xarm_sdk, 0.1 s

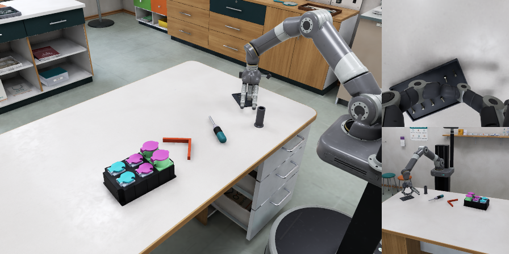R 669 -179 28, -6 2 -100, -49 87 5, 0, tips 0 -19 155, 30 121 161, 0 2 154, -30 121 161. Base. Camera -129 1197 915, 55 -61 -57, -74 -67 1
arm.set_servo_cartesian([668.9, -178.9, 28.0, 177.1, -2.6, -150.6])
arm.set_gripper_position(0)
arm.move_thumb(0.0, -18.9, 155.1)
arm.move_index(30.3, 120.6, 160.6)
arm.move_middle(0.0, 1.9, 153.7)
arm.move_ring(-30.3, 120.8, 160.5)
base.move(0.0, 0.0, 0.0)

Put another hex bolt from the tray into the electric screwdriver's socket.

arm.set_servo_cartesian([669.2, -178.9, 28.4, 177.2, -2.6, -150.7])
arm.move_thumb(0.0, -12.1, 153.9)
arm.move_index(30.3, 119.3, 160.9)
arm.move_middle(0.0, 2.7, 153.9)
arm.move_ring(-30.3, 119.4, 161.4)
